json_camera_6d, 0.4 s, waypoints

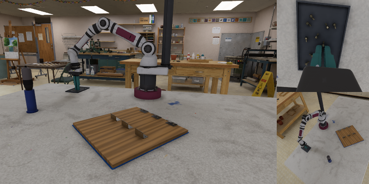R -421 -26 1162, 0 95 30, 97 8 -25, 5. Camera 295, 2 -97 -26
{"arm": {"position": [-0.421, -0.026, 1.162], "rotation": [0.257, -0.288, 0.922, 0.966, 0.075, -0.246], "gripper": 0.005}}

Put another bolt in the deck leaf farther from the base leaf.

{"arm": {"position": [-0.421, -0.030, 1.161], "rotation": [0.257, -0.288, 0.922, 0.966, 0.075, -0.246], "gripper": 0.007}}
